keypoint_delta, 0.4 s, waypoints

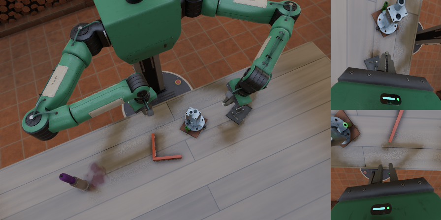R -168 917 475, 0 100 0, -82 0 -57, 18. L 186 923 502, -37 93 5, -32 -18 93, 4. Camera 1062, -8 88 46, 100 9 0

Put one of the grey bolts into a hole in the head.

R500500500500500500500500500 L448519518414437462406431469
